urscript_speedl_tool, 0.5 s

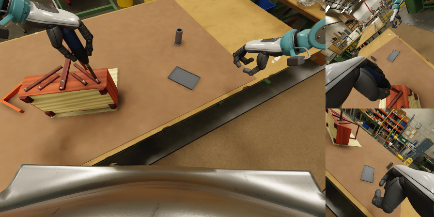R 278 384 354, -11 99 -8, -56 0 83, 5, tips 18 33 106, 18 62 108, 6 43 74. L -235 291 336, 3 100 -2, -74 1 -67, 28, tips 15 -18 124, 24 -61 125, 6 -61 125. Base. Camera 1352, 0 89 46, 100 0 0

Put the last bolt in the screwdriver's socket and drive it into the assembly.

speedl(in_tool([0.000, 0.000, 0.000, 0.00, 0.00, 0.00]), a=5) # right
rq_move(242) # right
set_thumb([0.000, 0.000, 0.000]) # right
set_index([0.000, 0.000, 0.000]) # right
set_middle([0.000, 0.000, 0.000]) # right
speedl(in_tool([0.001, -0.002, 0.004, 0.00, 0.00, 0.00]), a=5) # left
rq_move(223) # left
set_thumb([0.000, 0.000, 0.000]) # left
set_index([0.000, 0.000, 0.000]) # left
set_middle([0.000, 0.000, 0.000]) # left
set_base([0.000, 0.000, 0.000])
